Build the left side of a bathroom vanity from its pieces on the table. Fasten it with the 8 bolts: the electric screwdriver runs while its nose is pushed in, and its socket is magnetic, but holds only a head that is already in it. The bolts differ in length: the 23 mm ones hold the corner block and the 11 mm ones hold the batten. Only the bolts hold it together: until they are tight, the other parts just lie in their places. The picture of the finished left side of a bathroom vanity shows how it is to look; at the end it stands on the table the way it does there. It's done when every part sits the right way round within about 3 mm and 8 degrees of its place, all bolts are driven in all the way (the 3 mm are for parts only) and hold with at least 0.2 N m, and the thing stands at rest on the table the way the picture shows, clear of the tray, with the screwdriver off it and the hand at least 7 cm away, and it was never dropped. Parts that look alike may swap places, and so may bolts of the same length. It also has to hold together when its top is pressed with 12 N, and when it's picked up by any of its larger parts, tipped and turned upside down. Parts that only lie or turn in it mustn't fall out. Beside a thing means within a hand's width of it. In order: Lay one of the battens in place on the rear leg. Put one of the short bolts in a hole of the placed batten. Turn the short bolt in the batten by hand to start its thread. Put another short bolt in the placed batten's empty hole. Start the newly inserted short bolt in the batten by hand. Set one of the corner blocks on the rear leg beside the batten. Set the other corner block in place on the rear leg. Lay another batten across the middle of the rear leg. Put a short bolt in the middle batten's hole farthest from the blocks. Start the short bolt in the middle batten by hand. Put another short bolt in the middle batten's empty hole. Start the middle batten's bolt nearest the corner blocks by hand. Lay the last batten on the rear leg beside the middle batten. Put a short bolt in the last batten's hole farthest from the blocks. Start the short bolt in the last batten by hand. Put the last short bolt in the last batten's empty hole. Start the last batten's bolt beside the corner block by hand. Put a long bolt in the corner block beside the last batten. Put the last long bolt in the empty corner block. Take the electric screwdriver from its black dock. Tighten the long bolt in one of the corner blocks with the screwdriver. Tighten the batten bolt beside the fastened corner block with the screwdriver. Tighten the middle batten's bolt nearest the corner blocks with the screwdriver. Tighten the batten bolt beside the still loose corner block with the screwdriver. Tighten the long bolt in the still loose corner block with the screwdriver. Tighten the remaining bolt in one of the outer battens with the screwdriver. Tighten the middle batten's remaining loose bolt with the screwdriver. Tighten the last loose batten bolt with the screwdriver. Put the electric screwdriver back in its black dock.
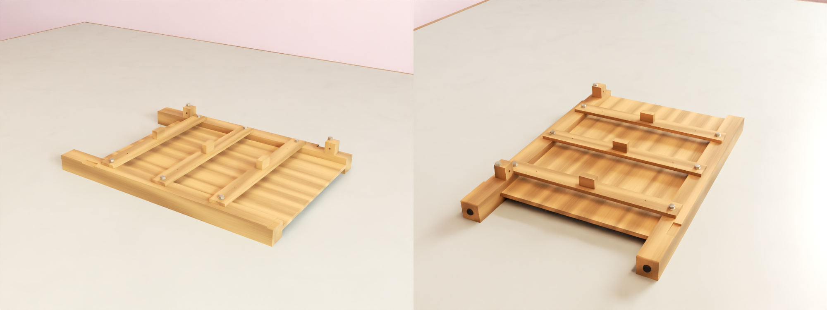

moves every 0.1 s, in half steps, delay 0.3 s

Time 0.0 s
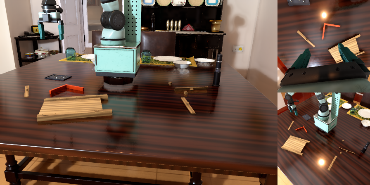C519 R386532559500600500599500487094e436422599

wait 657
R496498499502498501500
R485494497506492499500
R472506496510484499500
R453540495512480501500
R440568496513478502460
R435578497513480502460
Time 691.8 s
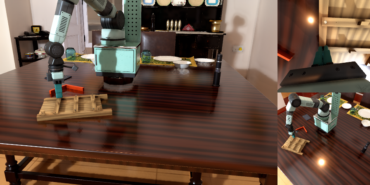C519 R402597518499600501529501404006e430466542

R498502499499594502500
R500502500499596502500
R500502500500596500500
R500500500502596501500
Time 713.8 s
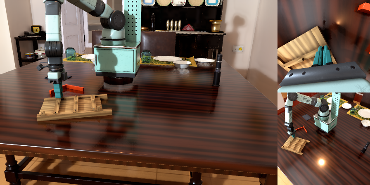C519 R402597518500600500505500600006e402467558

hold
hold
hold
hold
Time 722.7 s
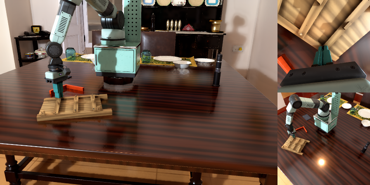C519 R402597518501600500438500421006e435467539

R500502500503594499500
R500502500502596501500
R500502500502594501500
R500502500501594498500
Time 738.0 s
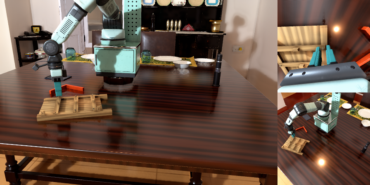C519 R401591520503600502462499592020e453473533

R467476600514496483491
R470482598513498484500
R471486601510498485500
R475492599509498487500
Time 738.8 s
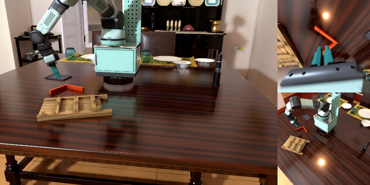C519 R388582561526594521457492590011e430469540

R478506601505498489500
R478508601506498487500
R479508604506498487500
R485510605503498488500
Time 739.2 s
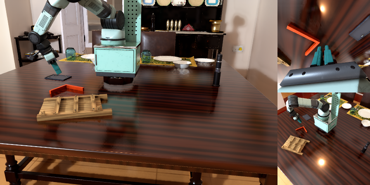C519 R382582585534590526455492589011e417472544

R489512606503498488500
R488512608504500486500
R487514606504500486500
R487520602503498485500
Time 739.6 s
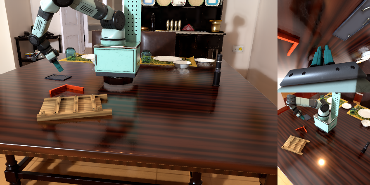C519 R379584605542586529454493588011e402478552

R489526596501498484500
R492534584501500484500
R496538560501500488500
R500542536500498493500
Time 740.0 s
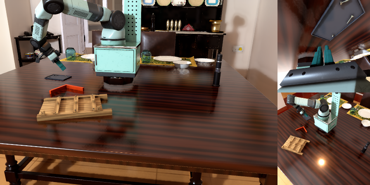C519 R376589628551580531452497588011e387488564

R499534512
R499518502500500500500
hold
hold
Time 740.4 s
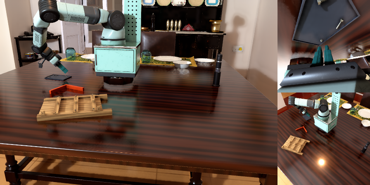C519 R376597636556577531452500588011e381497571

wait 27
R500500500500500500503
hold
hold
R500500500500500500496
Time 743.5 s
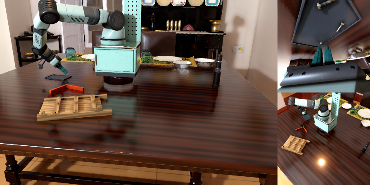C519 R376597636556577531452500588011e381497571

hold
hold
hold
hold
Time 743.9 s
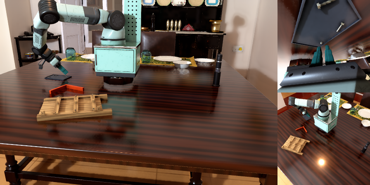C519 R376597636556577531452500588010e381497571

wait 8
R502504497500504500500
R502508494500508500500
R500510493500510500500
R500508493500510500500
R501508496
R500506500
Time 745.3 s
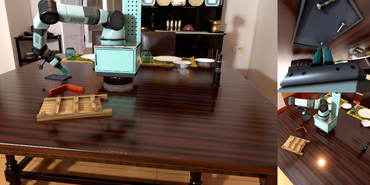C519 R376598635557577529455500590010e380499572

R500506500
R500504500
hold
R500502500
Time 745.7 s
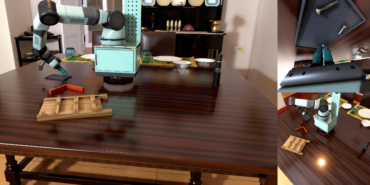C519 R376600635558577527459500591010e380500572

hold
R500502500
R500502500
R500502500
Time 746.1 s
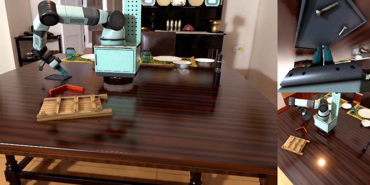C519 R376600635558577527459500591010e380500572

R500502500
R500502500
R500502500
R500500500
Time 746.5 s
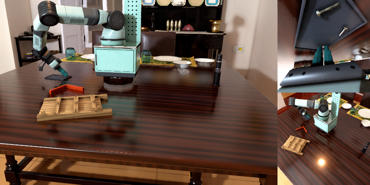C519 R376601635558577527459500591010e379500572

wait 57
R499500502500500500490
hold
R499500502
hold
hold
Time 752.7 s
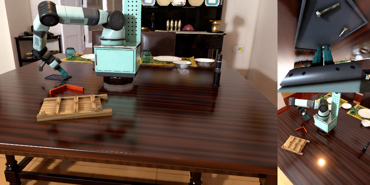C519 R376601635558577527459500591009e379501572

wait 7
R500496500
R502476497498498499500
R503454488494492498500
R509440465480474494500
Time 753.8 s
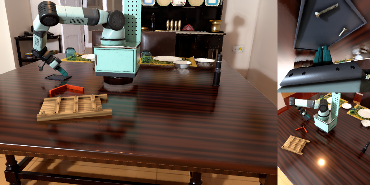C519 R376601635558577527459500591006e379500573

R517438439467454488500
R522448416462446484500
R523460405462446484500
R523470397464450486500
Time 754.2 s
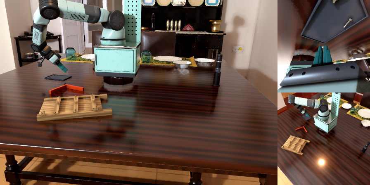C519 R378589628557578527442514580006e384487568

R521478396466454487500
R520480391467458488500
R520482395471462490500
R521484396472462491500
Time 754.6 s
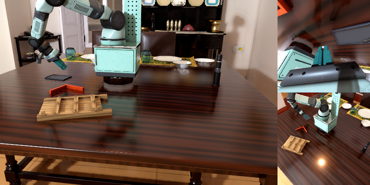C519 R383582606554579528420539546006e395473562

R522486402472464491500
R520486402475464491500
R520488395474464492500
R518490394474466492500
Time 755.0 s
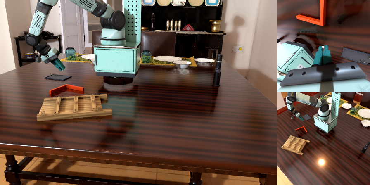C519 R388578581552581526415552508006e404465558

R514492396476468493500
R517490396477466492500
R520490395477466492500
R520498395476468493500
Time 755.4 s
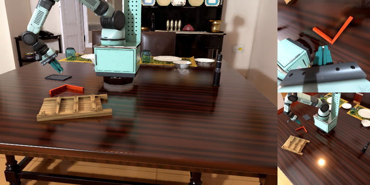C519 R392576561551583525419555480006e410463555

R521506394476466493500
R522508392476466493500
R521506394474466495500
R518508390473464494500
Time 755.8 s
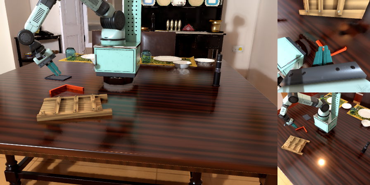C519 R397576536549584524434553447006e414465550

R516508393473462494500
R515512395473462494500
R515516395472462496500
R513518398472458496500
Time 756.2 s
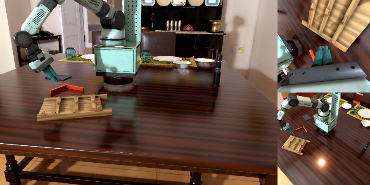C519 R400577515547586521451545425006e416472545

R512518400469454496500
R512524402466450497500
R514532403463446497500
R515544413463448497500
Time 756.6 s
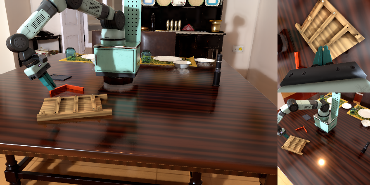C519 R404581490544588516484525405006e416485540

R513552430469456499500
R512552457481472499500
R508544481491486499500
R502526494
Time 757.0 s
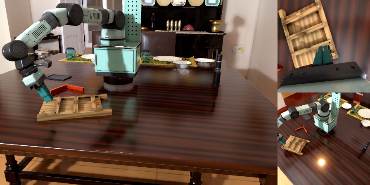C519 R407589474541590511517504402006e418506535

hold
hold
hold
R500500500
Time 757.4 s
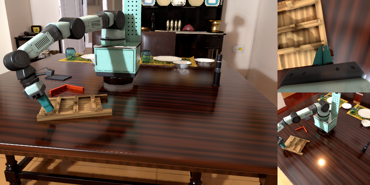C519 R408595472541591510523500403006e419516535

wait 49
R502502501
R506502502
R508502503
R508502503
R509504504
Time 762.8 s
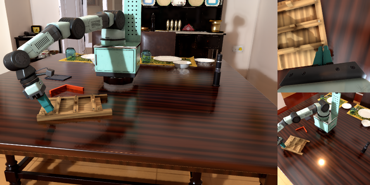C519 R408595472541591510523500403006e419515535

R509504501
R506502502
hold
hold
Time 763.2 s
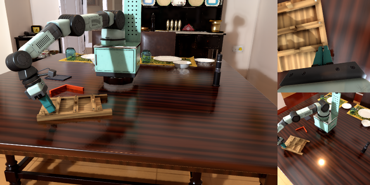C519 R410596472541591510523500403006e419512535

hold
hold
hold
hold
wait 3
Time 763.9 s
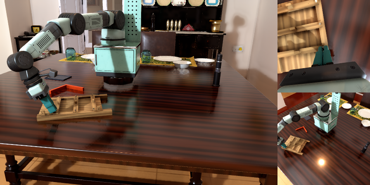C519 R411596473541591510523500403006e419511535

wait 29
R500502500
hold
R500502500
R500502500
R500504500
hold
R500502500
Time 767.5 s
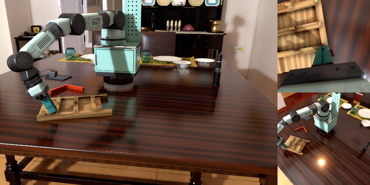C519 R411596473541591510523500403006e419511535

hold
R500502500
hold
R500504500
hold
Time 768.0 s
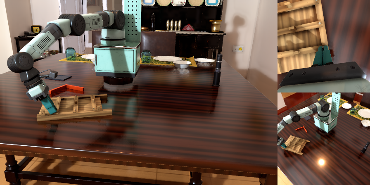C519 R411597473541591510523500403006e419512535

R500500500
hold
hold
hold
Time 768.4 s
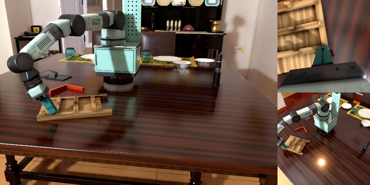C519 R411597473541591510523500403006e419512535

hold
hold
hold
hold
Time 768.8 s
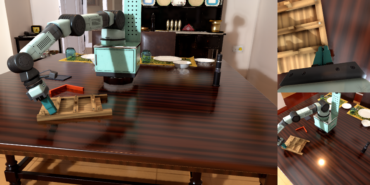C519 R411597473541591510523500403006e419512535

hold
hold
hold
hold
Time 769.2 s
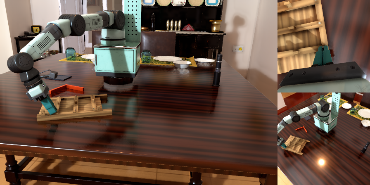C519 R411597473541591510523500403006e419512535

hold
hold
hold
hold
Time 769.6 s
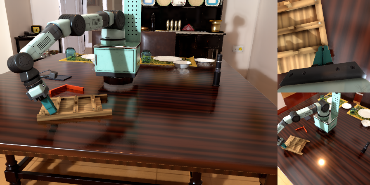C519 R411597473541591510523500403006e419512535

hold
hold
hold
hold
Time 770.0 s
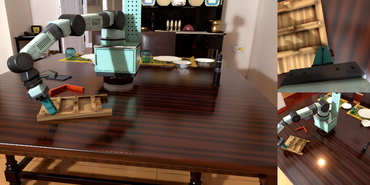C519 R411597473541591510523500403006e419512535

hold
hold
hold
hold
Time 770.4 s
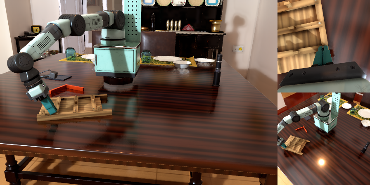C519 R411597473541591510523500403006e419512535

hold
hold
hold
hold
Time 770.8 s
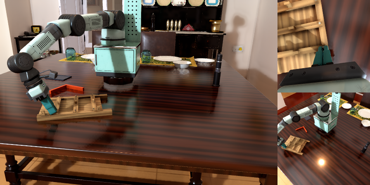C519 R411597473541591510523500403006e419512535

hold
hold
hold
hold
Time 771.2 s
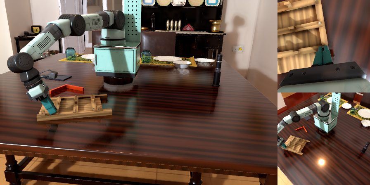C519 R411597473541591510523500403006e419512535

hold
hold
hold
hold
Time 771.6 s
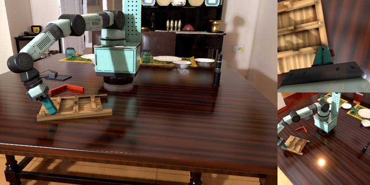C519 R411597473541591510523500403006e419512535

hold
hold
hold
hold
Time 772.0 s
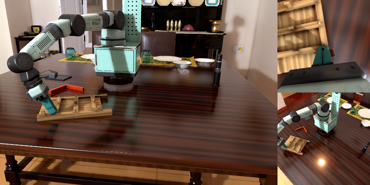C519 R411597473541591510523500403006e419512535

hold
hold
hold
hold
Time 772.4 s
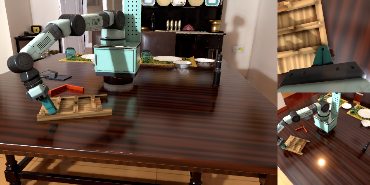C519 R411597473541591510523500403006e419512535

hold
hold
hold
hold
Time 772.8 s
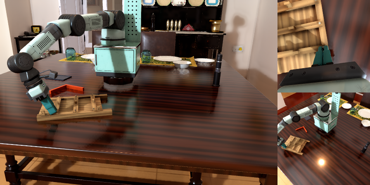C519 R411597473541591510523500403006e419512535

hold
R501498498502500501500
hold
hold
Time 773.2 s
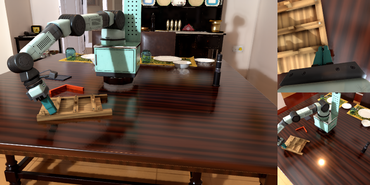C519 R411597473541591510523500403006e419512535

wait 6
R500500500500500500515
R500500500500500500505
hold
hold
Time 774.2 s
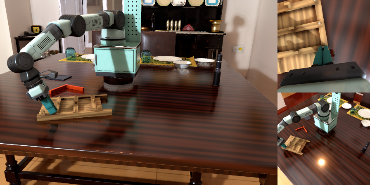C519 R411597472541591511523501403006e420513534

hold
hold
hold
hold
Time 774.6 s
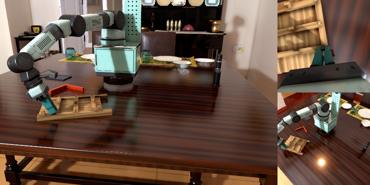C519 R411597472541591511523501403011e420513534

hold
hold
hold
hold
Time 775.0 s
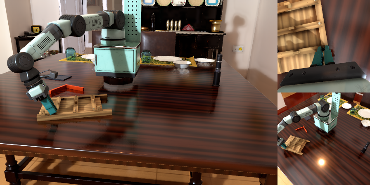C519 R411597472541591511523501403011e420513534

hold
hold
hold
hold
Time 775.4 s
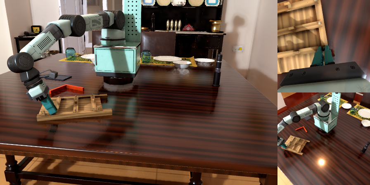C519 R411597472541591511523501403011e420513534

hold
hold
hold
hold
